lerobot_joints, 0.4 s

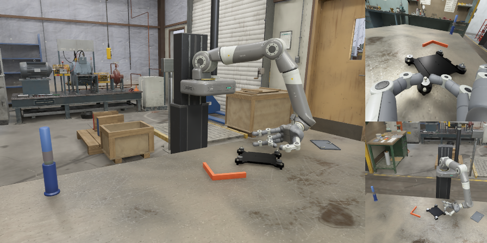R joints -26 74 5 86 -101 100 -143, 590 18 49, 18 -94 -30, -98 -21 7, 12, tips 0 -19 158, 30 123 159, 0 17 160, -30 122 160. Torso joints 796. Base. Camera 1328 -952 426, -83 52 -22, 53 85 0
{"j1.pos": -26.4, "j2.pos": 74.4, "j3.pos": 4.5, "j4.pos": 85.6, "j5.pos": -100.6, "j6.pos": 99.8, "j7.pos": -142.7, "grip.pos": 8, "thumb_x.pos": 0.0, "thumb_y.pos": -18.5, "thumb_z.pos": 157.9, "index_x.pos": 30.3, "index_y.pos": 122.8, "index_z.pos": 158.7, "middle_x.pos": 0.0, "middle_y.pos": 16.6, "middle_z.pos": 160.3, "ring_x.pos": -30.3, "ring_y.pos": 121.9, "ring_z.pos": 159.6, "t1.pos": 796.0, "forward.pos": 0.0, "left.pos": 0.0, "turn_left.pos": 0.0}

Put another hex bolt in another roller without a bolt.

{"j1.pos": -26.4, "j2.pos": 73.7, "j3.pos": 4.5, "j4.pos": 86.2, "j5.pos": -100.5, "j6.pos": 99.7, "j7.pos": -142.8, "grip.pos": 8, "thumb_x.pos": 0.0, "thumb_y.pos": -18.4, "thumb_z.pos": 158.0, "index_x.pos": 30.3, "index_y.pos": 125.0, "index_z.pos": 156.6, "middle_x.pos": 0.0, "middle_y.pos": 17.1, "middle_z.pos": 160.3, "ring_x.pos": -30.3, "ring_y.pos": 125.2, "ring_z.pos": 156.4, "t1.pos": 796.1, "forward.pos": 0.0, "left.pos": 0.0, "turn_left.pos": 0.0}
